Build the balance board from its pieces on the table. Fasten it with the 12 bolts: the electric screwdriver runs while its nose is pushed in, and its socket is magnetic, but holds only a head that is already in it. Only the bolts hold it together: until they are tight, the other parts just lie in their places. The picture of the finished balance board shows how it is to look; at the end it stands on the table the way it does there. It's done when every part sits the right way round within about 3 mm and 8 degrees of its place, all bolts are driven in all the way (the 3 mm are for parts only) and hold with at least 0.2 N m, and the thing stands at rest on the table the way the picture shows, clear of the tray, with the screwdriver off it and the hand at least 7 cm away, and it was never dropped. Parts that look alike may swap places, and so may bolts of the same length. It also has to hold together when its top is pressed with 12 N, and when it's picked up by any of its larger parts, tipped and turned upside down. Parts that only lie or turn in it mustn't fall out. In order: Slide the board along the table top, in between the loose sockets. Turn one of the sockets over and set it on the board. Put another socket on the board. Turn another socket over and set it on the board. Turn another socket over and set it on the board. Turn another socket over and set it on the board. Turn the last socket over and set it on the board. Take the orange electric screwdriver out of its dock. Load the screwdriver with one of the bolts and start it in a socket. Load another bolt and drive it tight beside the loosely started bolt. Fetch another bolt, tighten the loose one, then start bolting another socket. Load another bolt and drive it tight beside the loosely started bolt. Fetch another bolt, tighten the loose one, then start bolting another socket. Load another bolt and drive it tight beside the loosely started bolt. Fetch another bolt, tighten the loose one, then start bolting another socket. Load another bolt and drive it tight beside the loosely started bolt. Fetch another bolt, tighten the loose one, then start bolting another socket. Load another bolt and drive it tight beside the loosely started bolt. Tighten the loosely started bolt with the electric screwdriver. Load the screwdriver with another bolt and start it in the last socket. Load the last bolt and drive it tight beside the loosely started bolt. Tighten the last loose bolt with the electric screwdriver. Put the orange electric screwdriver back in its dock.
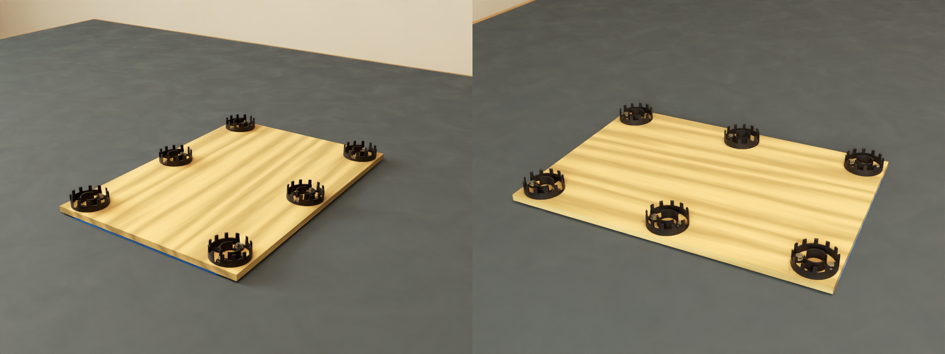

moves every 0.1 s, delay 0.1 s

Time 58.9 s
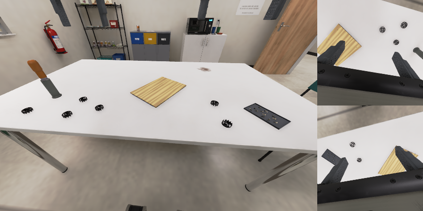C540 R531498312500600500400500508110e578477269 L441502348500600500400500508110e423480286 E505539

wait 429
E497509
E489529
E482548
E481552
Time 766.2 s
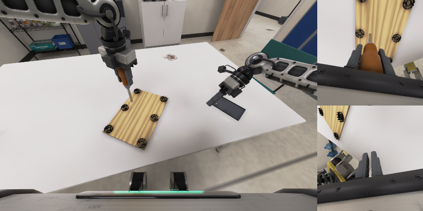C552 R558594324441576473562564546007e619539274 L466571333500600499590500456037e411501291 E500552

R526502503486520486500 L478516507500495500500
R525502503487521486500 L488510504500497500500
R525504503487521486500 L494504502
R525504502488521486500 L498501501
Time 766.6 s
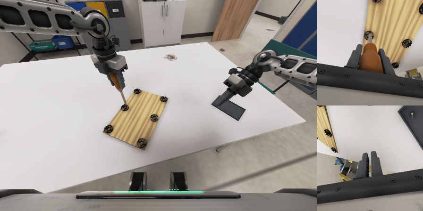C552 R569595325449582474584554509007e621535273 L457577335500600499593500462037e405505289 E500552

R528505503487525485500
R537509503484534480500 L499500500
R542514504483540477500 L500500500
R537517503485538479500
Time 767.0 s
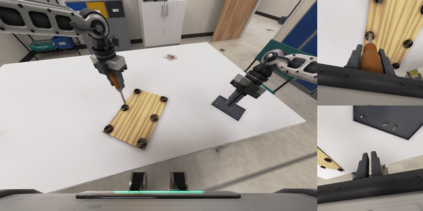C552 R584598327462589475587527459007e621533272 L457578335500600499592500462037e405505289 E500552

R527519501489530484500
R515520499494520489500
R506517498497511493500
R501513498499505497500
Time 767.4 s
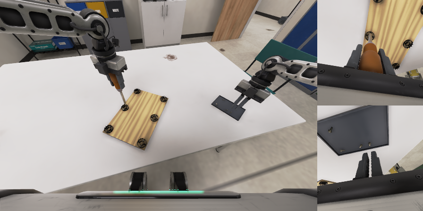C552 R594607327472593476566500425007e621534272 L457578335500600499592500462037e405505289 E500552

R499508499
R499504499
hold
hold
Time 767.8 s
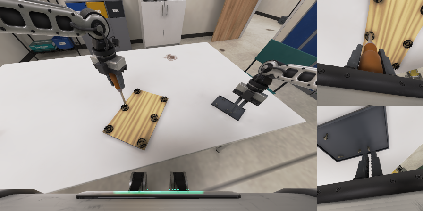C552 R594610327472593476565500424007e621535272 L457578335500600499592500462037e405505289 E500552

hold
hold
hold
hold
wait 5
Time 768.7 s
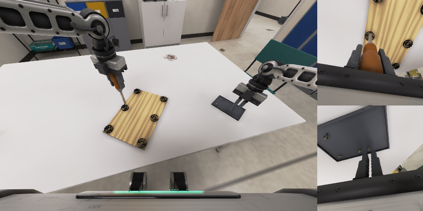C552 R594610327472593476565500424007e621535272 L457578335500600499592500462037e405505289 E500552

hold
hold
hold
hold
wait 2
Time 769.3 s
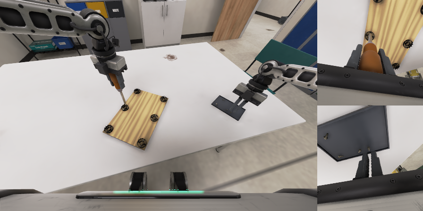C552 R594610327472593476565500424007e621535272 L457578335500600499592500462037e405505289 E500552

hold
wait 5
R499502499 L500501499
R499504499499500500500 L501503499
R498507499499501500500 L501504499
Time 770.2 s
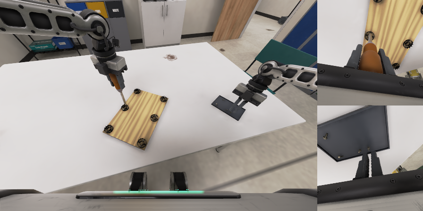C552 R594610326472593476565500424007e621535272 L457578335500600499592500462037e405505289 E500552

R497508498 L500504500
R497507498 L500504500
R498506499 L500503500
R499504500 L501502500
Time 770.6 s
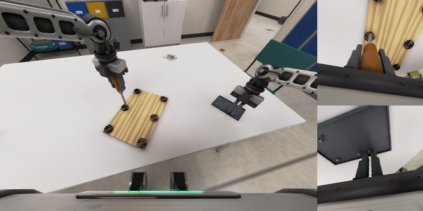C552 R592614326472593476564499423007e620537273 L457581335500600499592500462037e405506290 E500552

R500502500
L500500500
L500500500
hold
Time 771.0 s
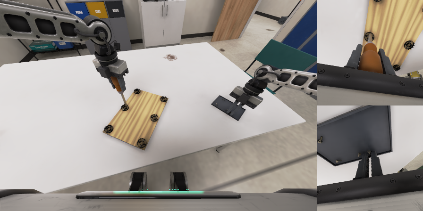C552 R592614326472593476564500423007e620537273 L457581335500600499592500462037e405506290 E500552

L501500500
hold
hold
L500500500
hold
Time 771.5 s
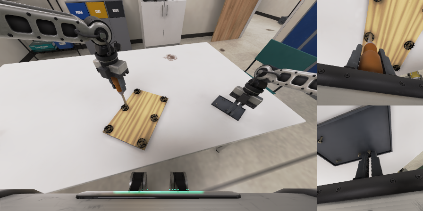C552 R592614326472593476564500423007e620537273 L458582335500600499592500462037e406507290 E500552

L500500500
L500500500
hold
hold
hold
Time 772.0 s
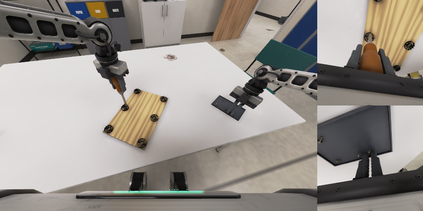C552 R592614326472593476564500423007e620537273 L457582335500600499592500462037e406507290 E500552

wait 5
R500500500500500500503
R500500500500500500503
R500500500500500500496 L500499501
hold
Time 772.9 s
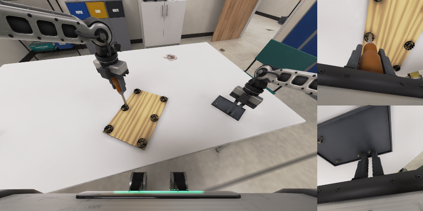C552 R592614326472593476564499423002e620537273 L457582335500600499592500462037e406507290 E500552

L500499500
hold
L499499500
L499499501
L499500501
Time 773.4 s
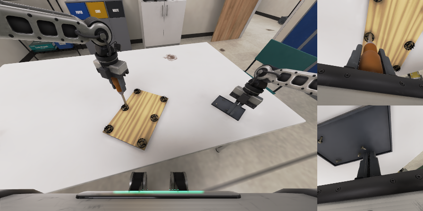C552 R592614326472593476564499423002e620537273 L457582335500600499592500462037e405507290 E500552

hold
R500500500500500500495
L500500499
hold
